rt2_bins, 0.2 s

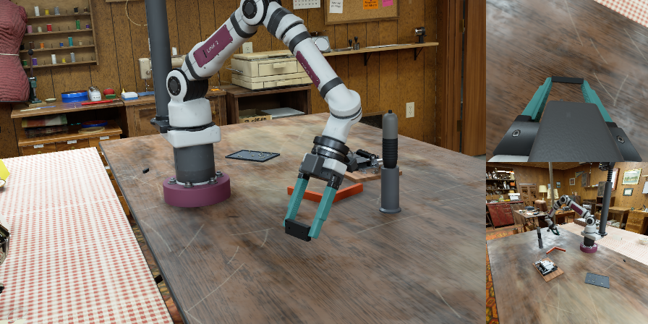R 96 -437 48, -49 -15 -86, -35 94 3, 59. Camera -315 -1402 450, 29 92 -25, 95 -32 -7

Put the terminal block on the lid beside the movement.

0 142 145 137 138 134 151 99
